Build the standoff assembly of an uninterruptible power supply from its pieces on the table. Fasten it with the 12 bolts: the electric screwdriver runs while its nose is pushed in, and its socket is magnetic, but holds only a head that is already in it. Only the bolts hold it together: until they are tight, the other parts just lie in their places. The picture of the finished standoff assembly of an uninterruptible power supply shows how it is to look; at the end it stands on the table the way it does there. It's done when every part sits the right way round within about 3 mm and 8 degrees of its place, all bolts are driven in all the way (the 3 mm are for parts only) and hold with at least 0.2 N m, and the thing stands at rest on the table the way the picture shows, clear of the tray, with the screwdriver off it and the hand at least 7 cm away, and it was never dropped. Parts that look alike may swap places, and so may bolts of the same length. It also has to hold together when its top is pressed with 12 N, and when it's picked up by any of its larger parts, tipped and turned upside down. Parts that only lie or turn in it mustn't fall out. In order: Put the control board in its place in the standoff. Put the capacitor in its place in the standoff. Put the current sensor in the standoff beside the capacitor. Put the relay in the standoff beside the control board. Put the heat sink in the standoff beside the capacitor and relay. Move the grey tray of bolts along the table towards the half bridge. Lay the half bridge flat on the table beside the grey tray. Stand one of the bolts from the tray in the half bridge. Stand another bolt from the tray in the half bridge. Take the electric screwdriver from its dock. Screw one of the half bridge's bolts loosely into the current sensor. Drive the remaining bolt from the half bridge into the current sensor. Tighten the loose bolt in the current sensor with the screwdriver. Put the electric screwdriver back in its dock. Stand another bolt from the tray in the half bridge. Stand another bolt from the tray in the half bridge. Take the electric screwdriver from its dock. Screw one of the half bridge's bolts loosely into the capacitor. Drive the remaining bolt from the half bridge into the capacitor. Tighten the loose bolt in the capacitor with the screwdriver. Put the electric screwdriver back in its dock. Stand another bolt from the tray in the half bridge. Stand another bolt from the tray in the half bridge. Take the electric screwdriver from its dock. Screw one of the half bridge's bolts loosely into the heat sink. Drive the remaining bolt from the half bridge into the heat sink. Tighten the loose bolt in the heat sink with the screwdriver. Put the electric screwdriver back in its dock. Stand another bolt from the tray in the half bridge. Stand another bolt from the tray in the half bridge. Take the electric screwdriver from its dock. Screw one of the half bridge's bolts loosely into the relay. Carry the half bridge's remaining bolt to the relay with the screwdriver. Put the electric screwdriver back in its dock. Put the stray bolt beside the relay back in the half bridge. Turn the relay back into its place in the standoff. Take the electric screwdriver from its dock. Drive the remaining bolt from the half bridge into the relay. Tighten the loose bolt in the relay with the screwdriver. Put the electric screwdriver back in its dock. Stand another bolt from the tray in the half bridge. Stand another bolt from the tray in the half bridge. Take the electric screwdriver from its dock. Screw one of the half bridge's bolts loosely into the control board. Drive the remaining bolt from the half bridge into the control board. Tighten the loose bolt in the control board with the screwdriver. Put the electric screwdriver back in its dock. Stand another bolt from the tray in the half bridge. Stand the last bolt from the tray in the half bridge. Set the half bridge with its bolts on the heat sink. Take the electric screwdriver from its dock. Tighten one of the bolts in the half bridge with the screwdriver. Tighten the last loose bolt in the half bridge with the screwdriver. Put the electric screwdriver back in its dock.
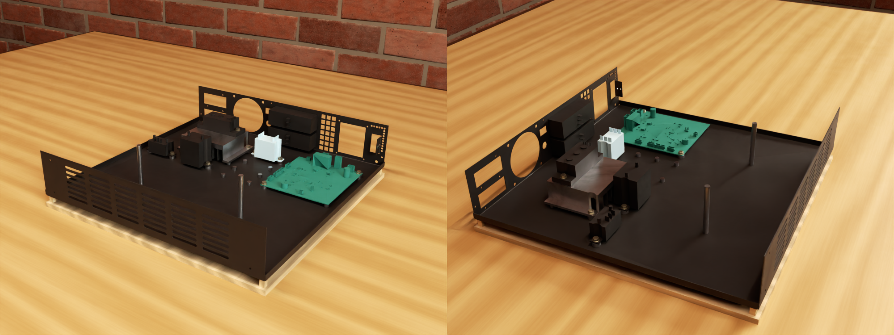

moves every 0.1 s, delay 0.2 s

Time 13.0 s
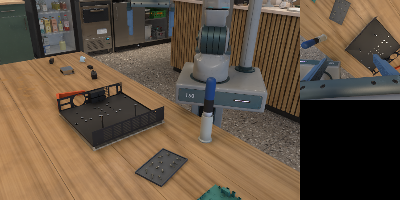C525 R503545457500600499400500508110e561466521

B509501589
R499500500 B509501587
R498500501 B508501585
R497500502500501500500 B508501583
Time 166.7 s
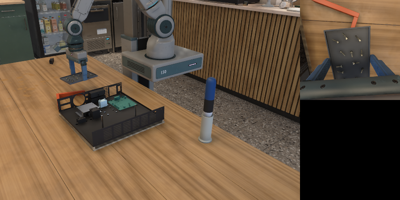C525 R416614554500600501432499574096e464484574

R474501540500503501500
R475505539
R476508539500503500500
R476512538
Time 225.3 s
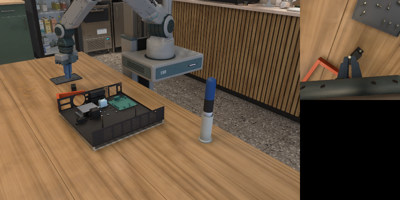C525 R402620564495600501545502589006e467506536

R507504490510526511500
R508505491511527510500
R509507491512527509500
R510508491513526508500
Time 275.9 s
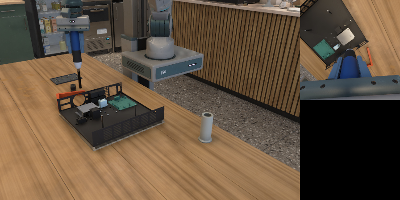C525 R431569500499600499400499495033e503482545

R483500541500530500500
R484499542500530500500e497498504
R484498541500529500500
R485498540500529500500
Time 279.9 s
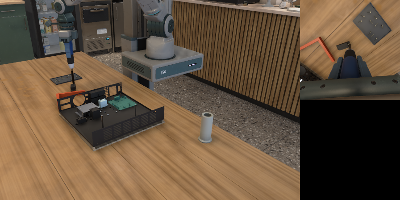C525 R405595573499600500504500600033e476491545

R502502500
R498502500
R497500500
R496499500
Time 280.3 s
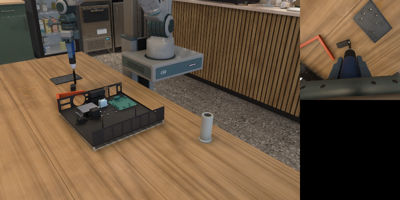C525 R407595572499600500504500600033e478491544

R497498500
R498496500
R499495500
R497496499
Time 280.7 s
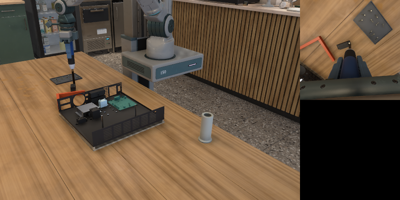C525 R405595572499600500504500600033e476492544

R495498499
R496501499
R498502500
R499502500
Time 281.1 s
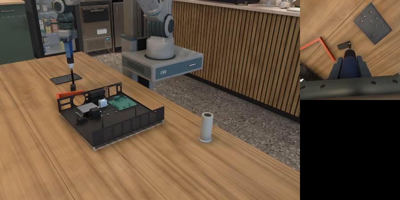C525 R405594572499600500504500600033e476492544

R499501499
R499500499
hold
hold
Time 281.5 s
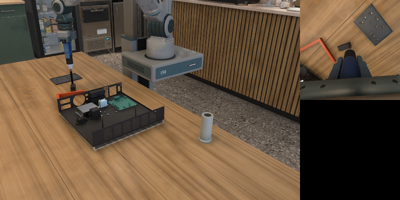C525 R403595572499600500504500600033e475493544

hold
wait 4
R501498500500499501500
R501497500500496501500
R502497500500489500500
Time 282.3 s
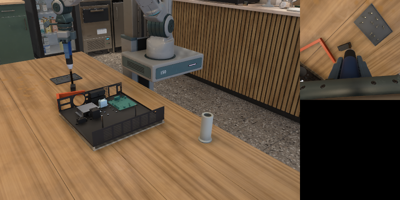C525 R403595571499600500504500600033e475493544

R501499500500485500500
R501500500500489500500
R500501500
R499500500
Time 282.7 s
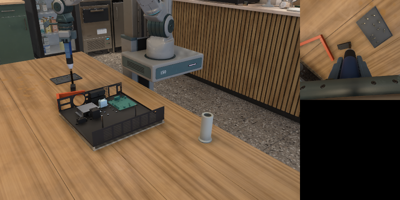C525 R404595571499600500491500600033e476491546

R498500500
hold
R499500500
hold
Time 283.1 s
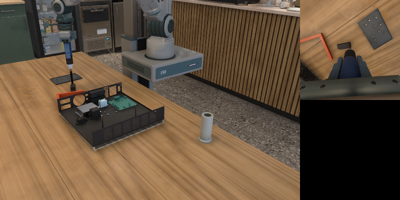C525 R403595571499600500488500599033e475491546

hold
hold
hold
hold
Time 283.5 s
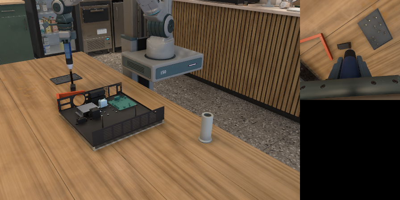C525 R403595571499600500488500599033e475491546

hold
R500499500500499500500
R501497500500498500500
R501497500500491500500
R502498500500485501500
R501500500500487500500
R501501500
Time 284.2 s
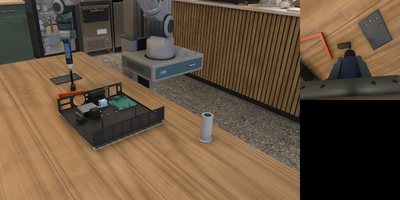C525 R403595571499600500485500599033e475491547

R499501500
R498500501
hold
hold
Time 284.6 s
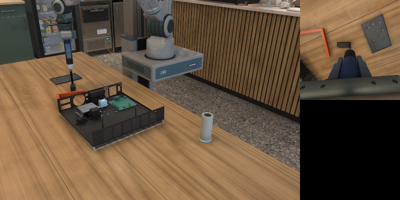C525 R403595571499600500471500596033e475490548

R500500500
hold
hold
hold
hold
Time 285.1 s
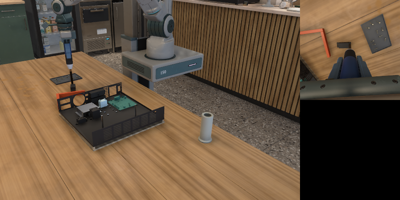C525 R403595571499600500471500596033e475490548

hold
R501499500
R501497500500498501500
R502497500500491500500
R502498500500485500500
R501500500500487500500
R500501500
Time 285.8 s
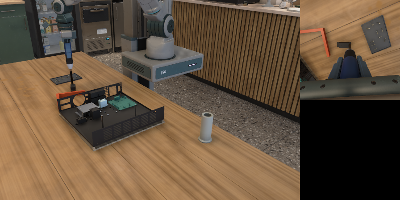C525 R403595571499600500469500595033e475489549

R499501500
R498501500
R498500500
R499500500
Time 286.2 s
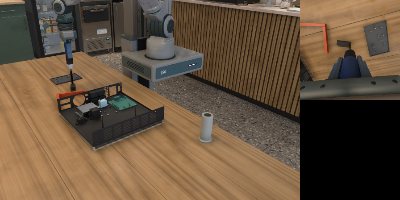C525 R403595571499600500456500590033e475489550

hold
hold
hold
hold
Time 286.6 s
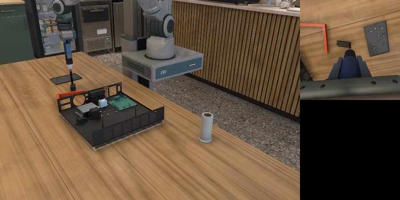C525 R403595571499600500456500590033e474489550

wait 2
R500499500500499500500
R501497500500497500500
R501497500500492500500
R502498500500485501500
R501500500500487500500
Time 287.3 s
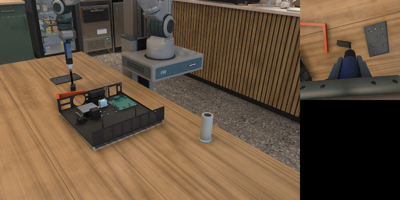C525 R403595571499600500454500589033e475489550

R501500500500494500500
R499500500
R498500500
R498500500
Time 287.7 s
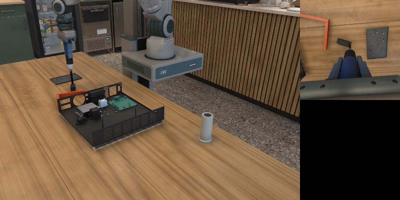C525 R403595571499600500442500581033e475487552

hold
hold
hold
hold
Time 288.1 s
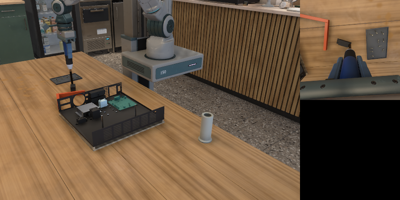C525 R403595571500600500442500582033e474488552

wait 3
R500498500500499500500
R501497500500498500500
R502497500500495501500
R502498500500492501500e502498501
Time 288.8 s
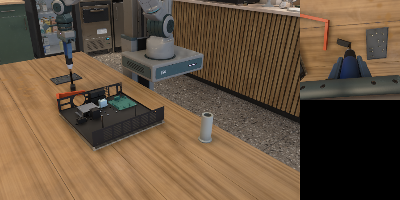C525 R403595571499600500441500581033e474488552

R502499500500493500500
R501501500
R500501500500499500500
R498501500
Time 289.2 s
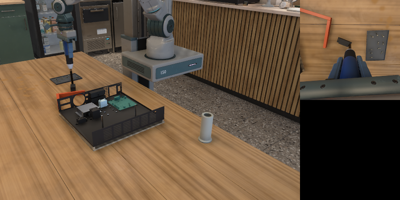C525 R403595571499600500435499576033e475487552

hold
hold
hold
hold
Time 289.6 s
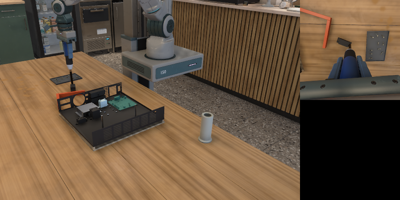C525 R403595571499600500434499575033e474487552

hold
hold
hold
hold
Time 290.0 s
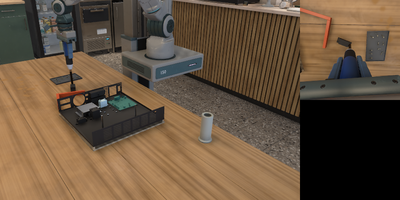C525 R403595571499600500434500575033e474487552

R500497500
R500494500
R500489500500501500500
R500486500500504500500
R501485497500512500500
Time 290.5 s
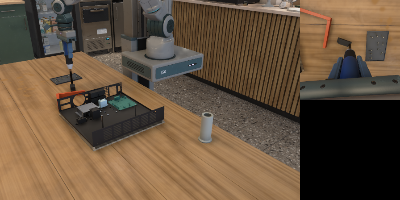C525 R403594571499600500434499575033e475487553

R503487493500523500500
R504490489500532500500
R505492489500538500500
R504493491500533500500e509507483
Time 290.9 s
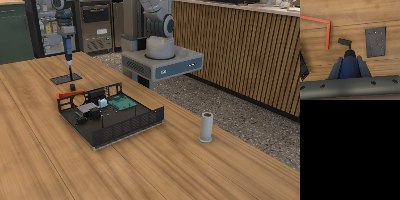C525 R403589570499600500448500585033e478486552

R503495493500524500500
R502497496500514500500
hold
hold
